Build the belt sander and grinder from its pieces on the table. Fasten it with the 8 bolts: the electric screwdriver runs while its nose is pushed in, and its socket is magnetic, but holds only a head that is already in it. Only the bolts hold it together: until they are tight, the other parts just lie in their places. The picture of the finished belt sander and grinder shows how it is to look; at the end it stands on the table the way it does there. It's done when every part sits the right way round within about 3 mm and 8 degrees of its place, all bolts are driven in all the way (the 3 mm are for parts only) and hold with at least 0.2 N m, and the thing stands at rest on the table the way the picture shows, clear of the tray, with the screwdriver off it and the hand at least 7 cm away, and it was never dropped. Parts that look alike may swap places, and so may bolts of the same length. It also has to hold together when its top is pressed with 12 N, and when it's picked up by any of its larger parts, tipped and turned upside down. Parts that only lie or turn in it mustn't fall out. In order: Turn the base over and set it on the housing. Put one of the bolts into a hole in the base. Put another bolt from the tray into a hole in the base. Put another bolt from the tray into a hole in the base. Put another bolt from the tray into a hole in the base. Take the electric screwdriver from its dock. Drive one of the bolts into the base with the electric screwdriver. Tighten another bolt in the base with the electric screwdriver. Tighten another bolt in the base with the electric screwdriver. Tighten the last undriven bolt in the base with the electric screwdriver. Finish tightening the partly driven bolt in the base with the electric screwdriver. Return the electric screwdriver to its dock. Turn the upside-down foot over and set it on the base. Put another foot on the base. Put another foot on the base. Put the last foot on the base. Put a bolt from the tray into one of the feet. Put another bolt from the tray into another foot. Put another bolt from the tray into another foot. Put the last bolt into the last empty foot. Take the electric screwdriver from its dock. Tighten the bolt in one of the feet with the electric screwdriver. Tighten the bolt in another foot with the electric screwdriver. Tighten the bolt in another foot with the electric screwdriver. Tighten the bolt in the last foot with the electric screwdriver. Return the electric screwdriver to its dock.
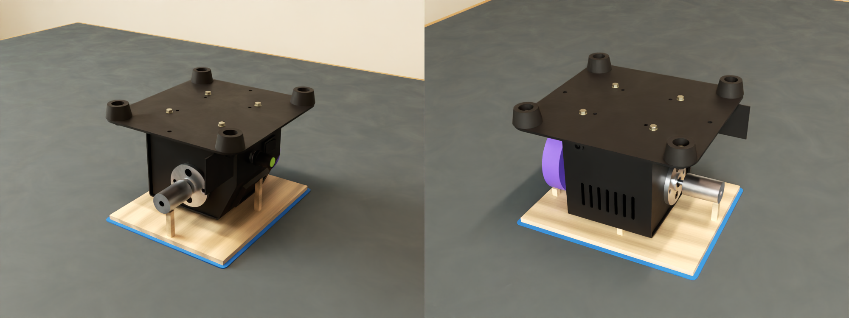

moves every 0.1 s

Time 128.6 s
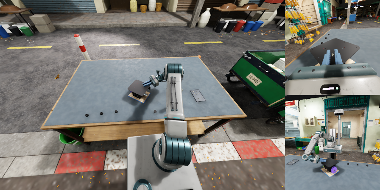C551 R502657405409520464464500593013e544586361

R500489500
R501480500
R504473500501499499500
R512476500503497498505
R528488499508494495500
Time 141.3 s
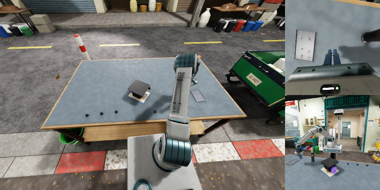C551 R602671394518594471408506461006e553567352

R454486494485479491500
R455487495486479491500
R456486495487479490500e446494497
R456485496488478489500
R453486497489478488500
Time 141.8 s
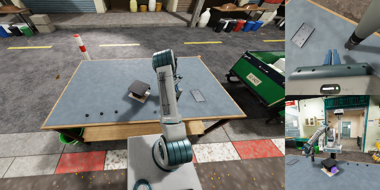C551 R578664392548580463432507427006e526563351

R452486497490478488500
R453485497491477488500
R453483497492477487500
R452483498493476487500
R451484499495476487500
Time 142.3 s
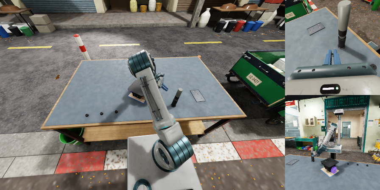C551 R553656391577560480470506405006e499560341

R451486501496476486500
R450488503497475486500e454504470
R450488504498475487500
R449487502499474487500
R449487501500474487500
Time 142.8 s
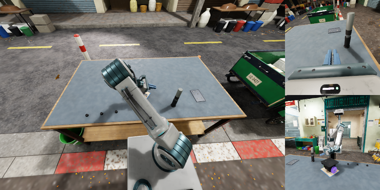C551 R526649392590539518518504402006e477560325

R449489501501473488500
R451492502501474489500
R455495502502476490500
R459498503502479492500
R466503502502482494500
